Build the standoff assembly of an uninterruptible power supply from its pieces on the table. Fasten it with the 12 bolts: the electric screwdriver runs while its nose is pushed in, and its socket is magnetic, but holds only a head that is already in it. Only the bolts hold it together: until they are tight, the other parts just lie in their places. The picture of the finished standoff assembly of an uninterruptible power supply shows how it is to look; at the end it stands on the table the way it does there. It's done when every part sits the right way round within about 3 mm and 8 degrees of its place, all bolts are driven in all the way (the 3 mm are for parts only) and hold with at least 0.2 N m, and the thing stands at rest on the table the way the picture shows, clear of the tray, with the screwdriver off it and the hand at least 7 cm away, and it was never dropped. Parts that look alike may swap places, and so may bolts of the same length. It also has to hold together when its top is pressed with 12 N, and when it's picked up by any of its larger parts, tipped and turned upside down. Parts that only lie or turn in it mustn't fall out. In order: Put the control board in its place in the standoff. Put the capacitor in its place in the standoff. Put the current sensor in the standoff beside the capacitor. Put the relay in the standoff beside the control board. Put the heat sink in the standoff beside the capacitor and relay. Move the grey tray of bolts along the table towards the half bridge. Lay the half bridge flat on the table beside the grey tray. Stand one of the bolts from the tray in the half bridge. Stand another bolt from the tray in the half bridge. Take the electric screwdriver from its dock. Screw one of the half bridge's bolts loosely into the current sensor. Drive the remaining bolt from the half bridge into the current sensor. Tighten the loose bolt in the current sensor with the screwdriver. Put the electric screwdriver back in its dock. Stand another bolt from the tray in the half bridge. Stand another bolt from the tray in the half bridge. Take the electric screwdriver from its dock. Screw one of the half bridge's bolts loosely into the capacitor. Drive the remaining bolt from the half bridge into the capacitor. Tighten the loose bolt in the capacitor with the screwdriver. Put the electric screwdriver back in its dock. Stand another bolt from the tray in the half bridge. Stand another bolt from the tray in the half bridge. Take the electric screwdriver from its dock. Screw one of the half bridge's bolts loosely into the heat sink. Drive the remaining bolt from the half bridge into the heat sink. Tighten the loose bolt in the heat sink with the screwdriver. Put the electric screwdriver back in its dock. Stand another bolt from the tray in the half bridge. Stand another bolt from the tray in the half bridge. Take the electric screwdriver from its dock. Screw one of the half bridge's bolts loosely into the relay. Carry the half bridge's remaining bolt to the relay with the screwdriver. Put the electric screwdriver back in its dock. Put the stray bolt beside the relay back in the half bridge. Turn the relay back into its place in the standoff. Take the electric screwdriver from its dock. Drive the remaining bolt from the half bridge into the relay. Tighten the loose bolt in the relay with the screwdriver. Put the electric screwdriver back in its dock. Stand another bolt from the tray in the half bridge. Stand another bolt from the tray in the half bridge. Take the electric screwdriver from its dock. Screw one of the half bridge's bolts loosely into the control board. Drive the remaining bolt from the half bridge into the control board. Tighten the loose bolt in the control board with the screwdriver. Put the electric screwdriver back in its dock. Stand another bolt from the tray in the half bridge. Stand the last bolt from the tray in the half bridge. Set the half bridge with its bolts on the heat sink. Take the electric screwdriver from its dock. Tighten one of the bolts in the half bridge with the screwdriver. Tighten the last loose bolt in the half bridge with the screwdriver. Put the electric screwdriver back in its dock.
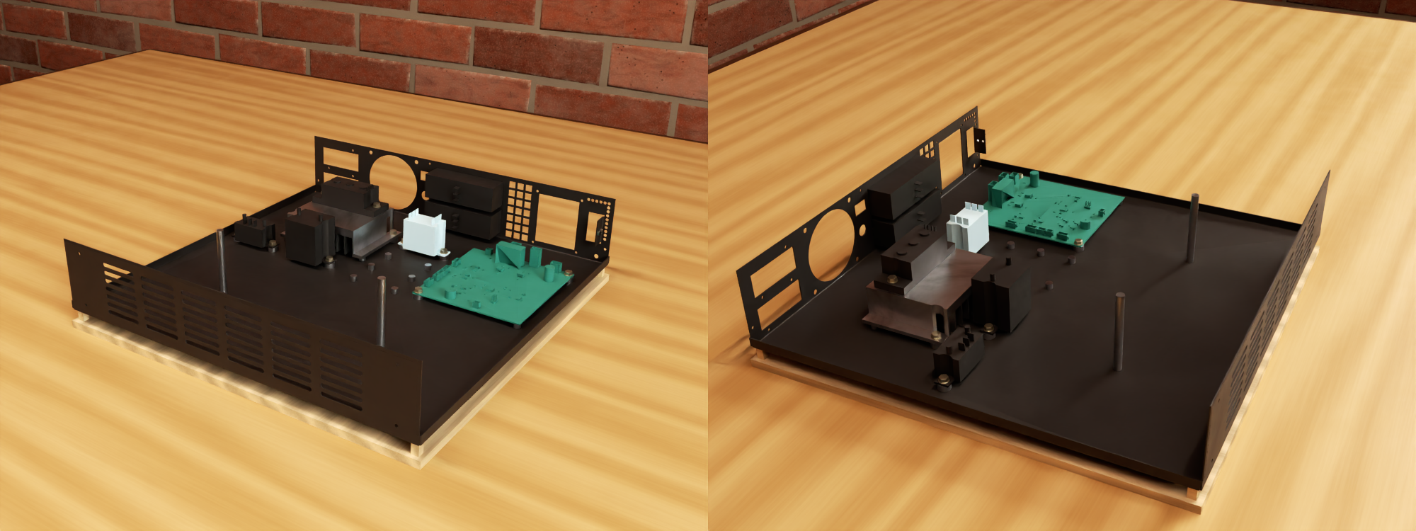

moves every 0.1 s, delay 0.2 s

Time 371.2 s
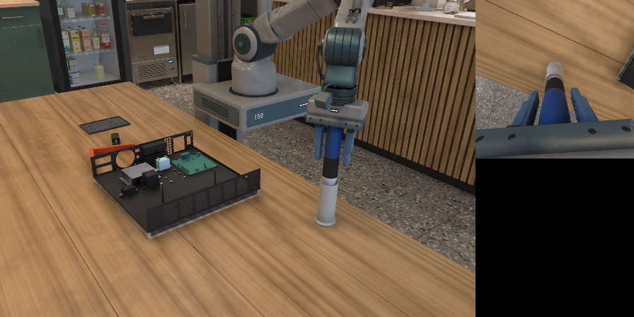C525 R550597451500600499411500546049e571517534

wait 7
R500501500500500500460
R500501500500500500460
R500501500500500500460
R500501500500500500490
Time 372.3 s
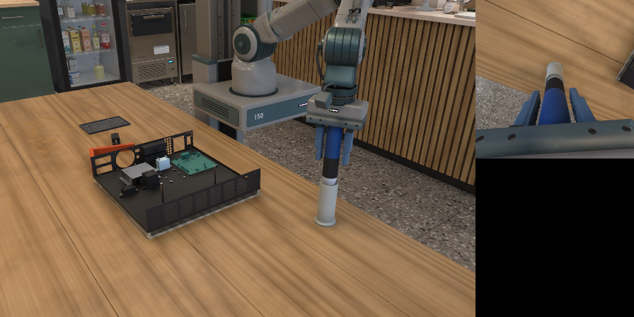C525 R550597451500600499411500545043e571517534

R500501500500500500490
R500498500500500500490
R500494500
R500485500
R500475501
R500470501
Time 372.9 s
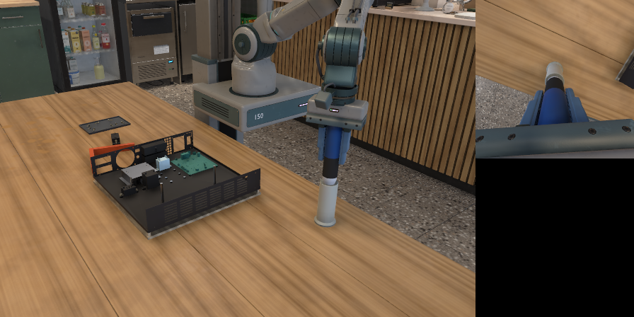C525 R550597451500600499411500546033e571516534

R500469500
R500469500e497491504
R499468499
R500468499
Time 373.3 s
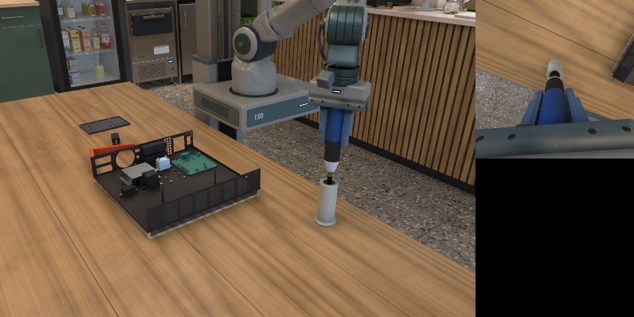C525 R550588451500600499411500546033e570512536

R499467499
R497469501500501500500
R495472503
R489478508500502500500
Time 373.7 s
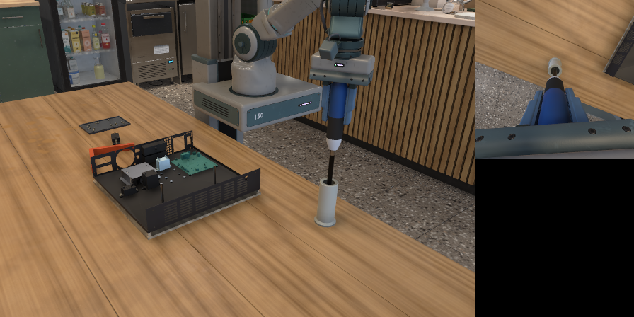C525 R550574451500600499411500546033e567508537

R481484514500504500500e498488510
R470491521500506500500
R462497527500508500500
R457502531500509500500
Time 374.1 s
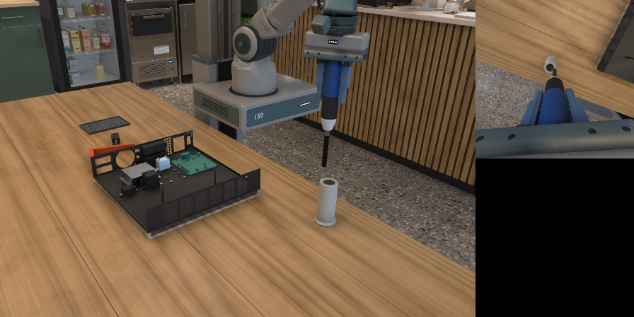C525 R545565454500600499412500548033e565503540

R455504532500510500500e495485514
R455505532501509500500
R454505533501509500500
R454503534500509500500e490487510
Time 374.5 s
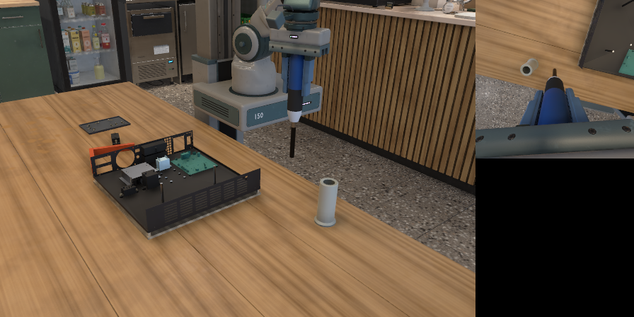C525 R529565466500600498419501559033e563496547

R453500534500510501500
R455499533500510501500
R454500533501509500500
R455500534500509500500e485490503
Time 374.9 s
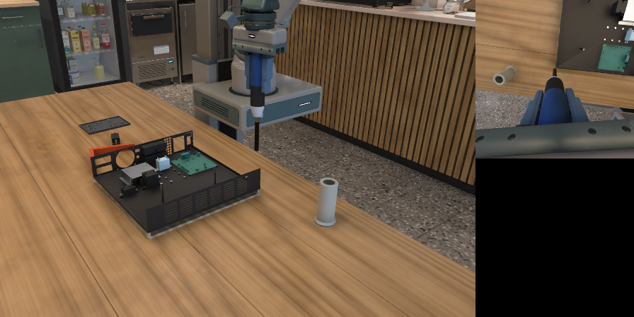C525 R510567480500600499428501569033e559491551

R455499534500510500500
R456499533500510501500
R453499532501509500500e481494497
R453500532500509500500
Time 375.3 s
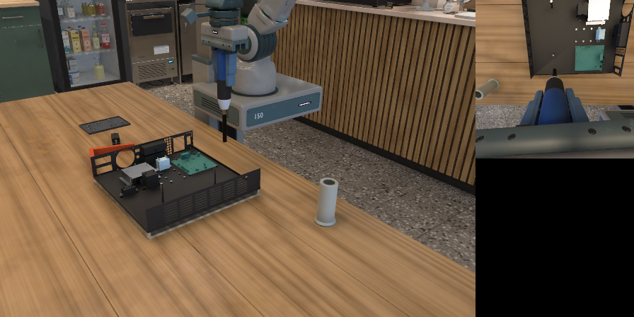C525 R494567492500600499436501577033e553486553

R454500533500510500500
R455500533500510501500
R455500533501509500500e477497491
R455500532500509500500
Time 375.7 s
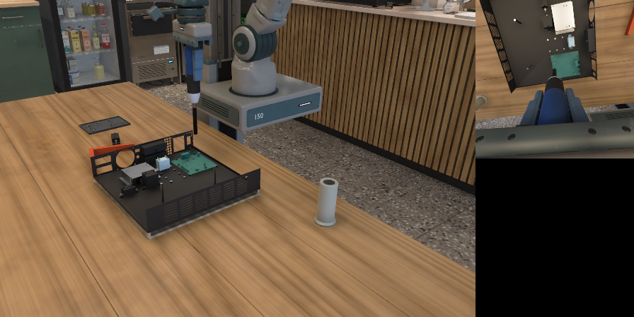C525 R472568507500600499449501586033e544483552

R454500533500509500500
R454501532500510501500
R454503531500510501500e468503487
R456507530500509500500
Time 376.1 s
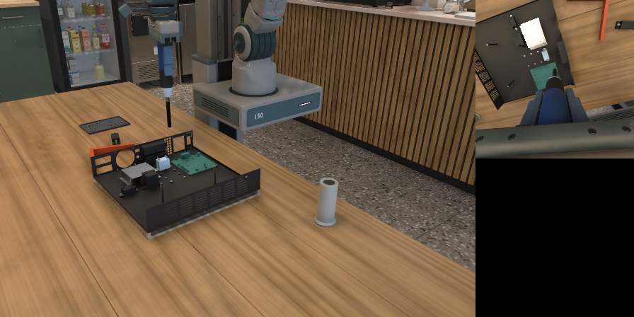C525 R454568520500600499460501592033e533482548

R456510532500509500500
R456512532500509500500
R456514531500509501500e459512486
R456515530501509501500
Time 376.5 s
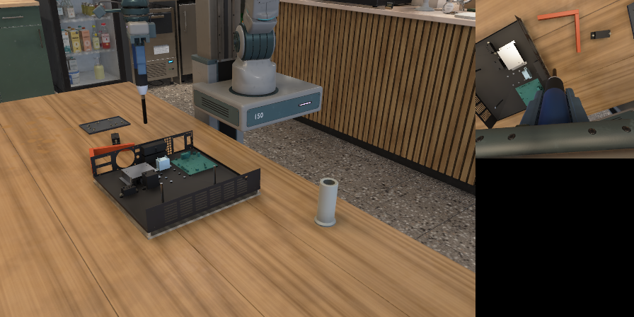C525 R436571533500600499473501596033e518483543

R457515530500509501500
R462515527500508500500
R470517523500506500500
R482519514500504501500
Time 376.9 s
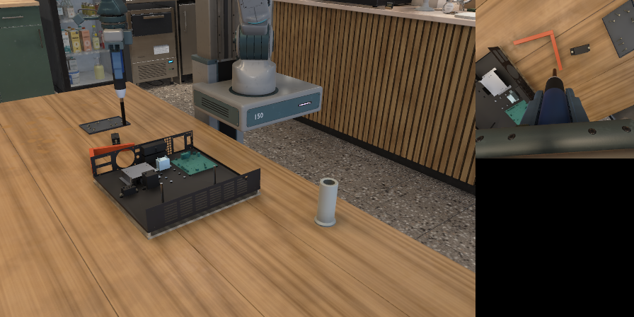C525 R418578545499600500485500599033e500488538

R491519508500502501500e486511494
R498516504
R500511501
R501505500
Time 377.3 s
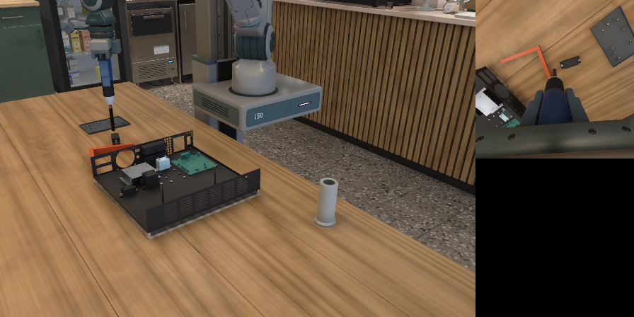C525 R409586552499600500492500600033e489493537

hold
hold
hold
hold
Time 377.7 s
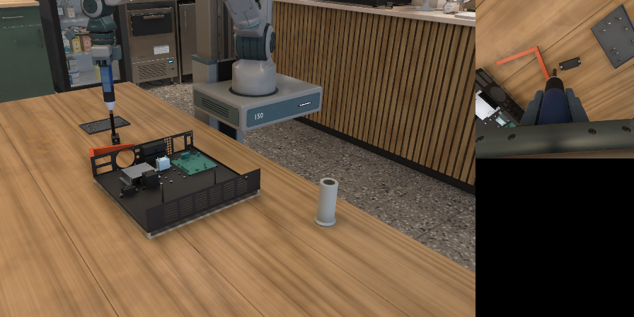C525 R409589553499600500492500600033e488495536

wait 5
R500500501
R501500503
R503502506
R504504511
R505506513
R504507512
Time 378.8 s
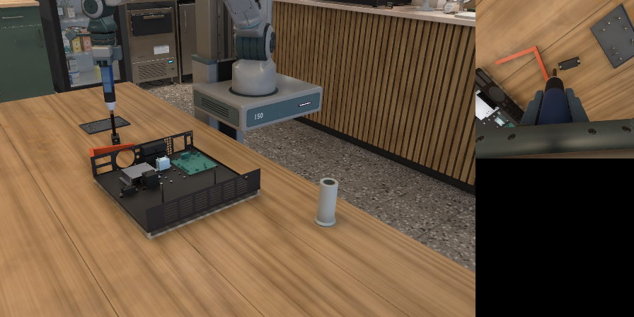C525 R409590554499600500492500600033e488494536

R503507507
R501506504
R500505502
R500504501
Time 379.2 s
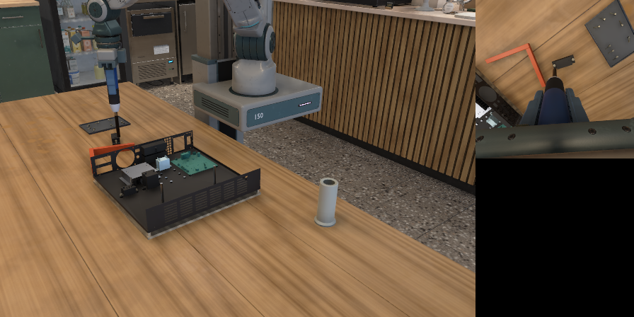C525 R411593558499600500492500600033e487494537

R500503499
R498501499
R497500499
R497499499
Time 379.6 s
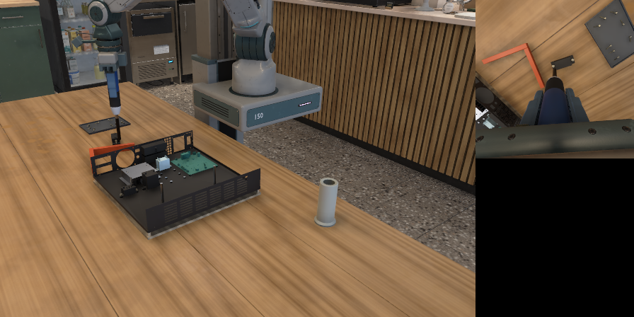C525 R411595559499600500492500600033e486495537

R497499499
R498496500
R499495500
R498495499
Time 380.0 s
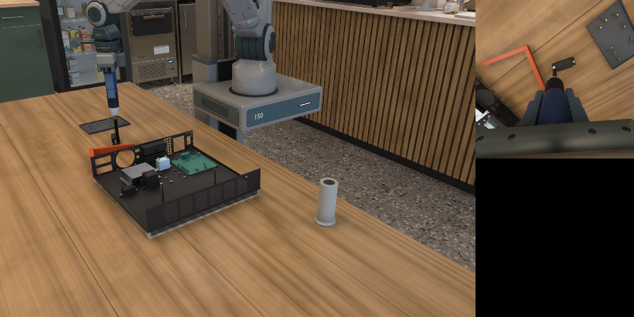C525 R409595558499600500492500600033e485495536

R496499498
R496502499
R498503500
R499501500
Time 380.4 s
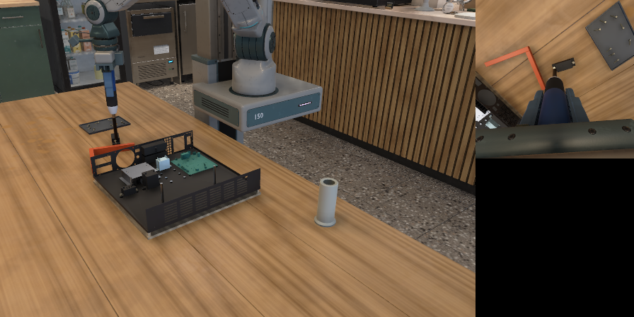C525 R408594558499600500492500600033e484495537

R498501499
hold
hold
hold
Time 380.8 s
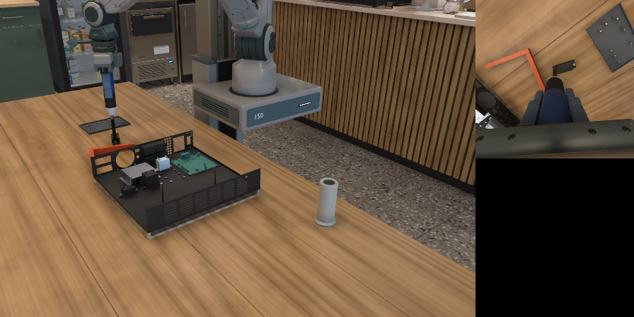C525 R408595558499600500492500600033e483496536

R500500500
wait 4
R500499500500499500500
R501497501500497500500
R502497501500491500500
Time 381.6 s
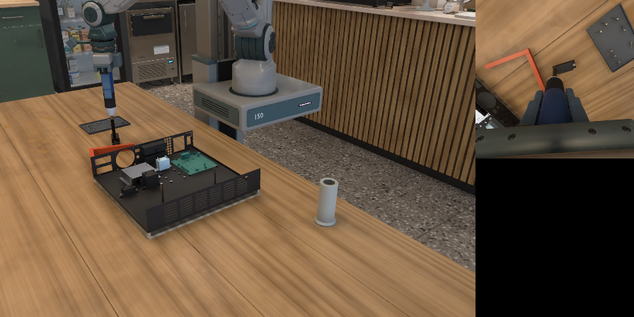C525 R407595557499600500492500600033e483496536

R502498501500485500500e501495504
R501500500500488500500
R500501500
R499500500500499500500
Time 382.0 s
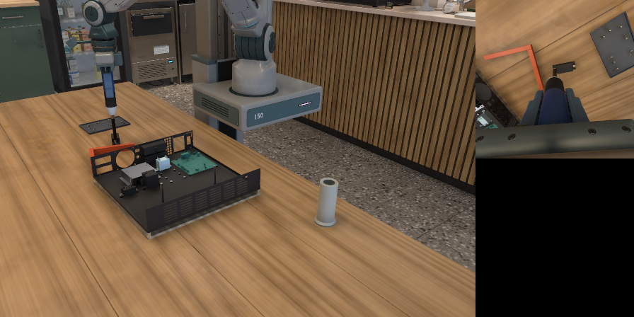C525 R408595558499600500480500598033e483495537

R498500499
hold
hold
hold
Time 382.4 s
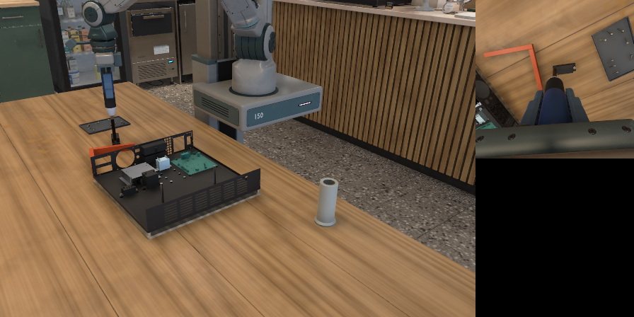C525 R407595557499600500475500597033e483495538

hold
hold
hold
hold
hold
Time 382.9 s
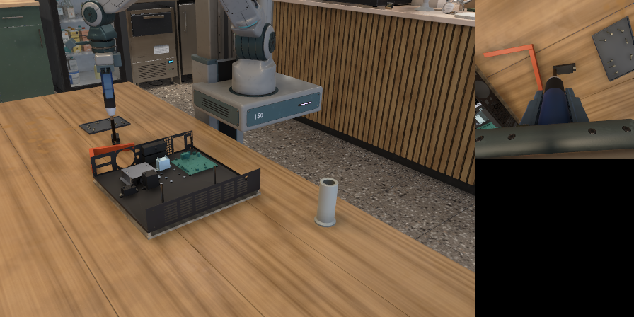C525 R407595557499600500476500597033e483495537

R500499500
R501497501499498501500
R502497501499493501500
R502498501500486500500
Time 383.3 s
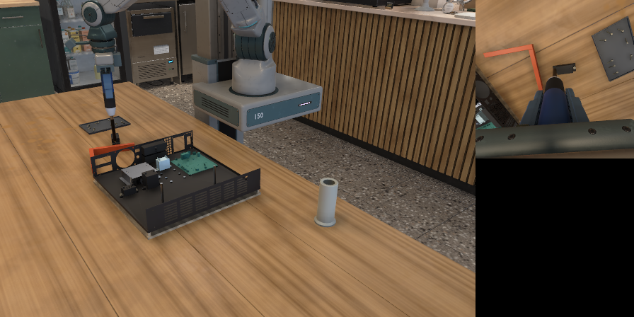C525 R407595557499600500475500597033e483495537

R501499501500486500500
R500500500
R500500501500498500500
R499500499
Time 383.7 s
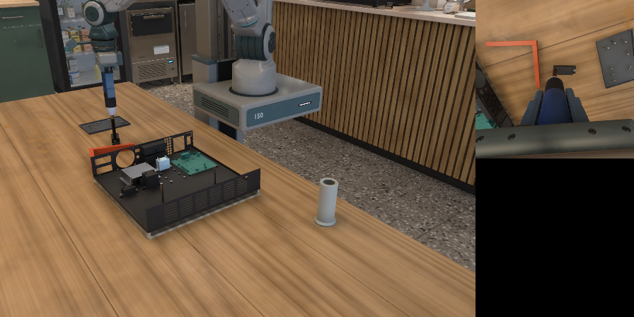C525 R407595558499600499460500592033e483493540

R498500499
hold
hold
hold
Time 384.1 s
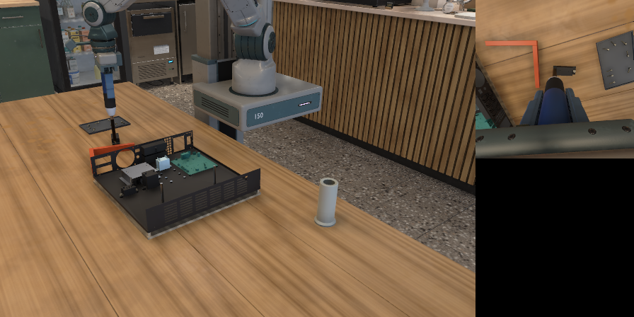C525 R407595557499600500460500591033e483493540

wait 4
R500499500
R500498500500499500500
R501497501500496500500
R502497501500489500500
R502498502500485500500
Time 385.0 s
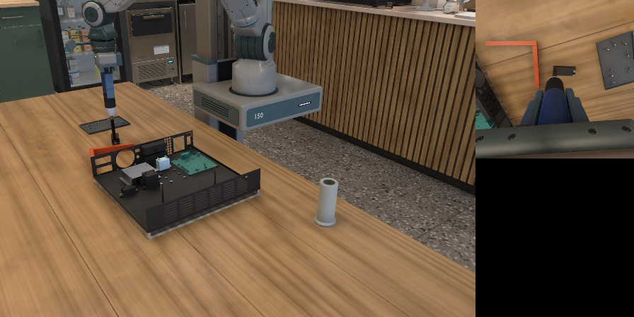C525 R407595558499600500459500591033e482493540

R501500501500489500500
R499501500
R498501499
hold
